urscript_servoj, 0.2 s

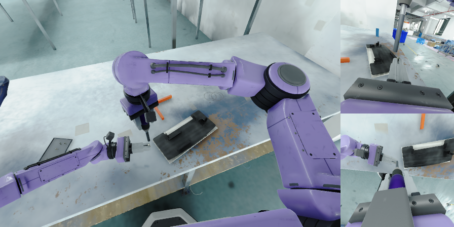R joints 102 15 92 96 -41 -114 90, 428 37 251, 1 0 -100, 50 -86 0, 37. L joints 53 56 88 100 11 -51 66, 419 48 83, 0 -100 -6, -100 0 0, 2. Torso joints 720. Base. Camera 125 -10 669, 61 -8 -78, -14 -99 0
servoj([1.7725, 0.2540, 1.6035, 1.6746, -0.7088, -1.9966, 1.5647]) # right
rq_move(155) # right
servoj([0.9262, 0.9761, 1.5361, 1.7510, 0.1979, -0.8861, 1.1561]) # left
rq_move(249) # left
set_torso([0.720])
set_base([0.000, 0.000, 0.0000])

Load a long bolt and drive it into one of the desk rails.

servoj([1.7714, 0.2566, 1.5998, 1.6997, -0.7160, -1.9842, 1.5793]) # right
rq_move(253) # right
servoj([0.9259, 0.9766, 1.5362, 1.7519, 0.1979, -0.8859, 1.1555]) # left
rq_move(241) # left
set_base([0.000, 0.000, -0.0002])
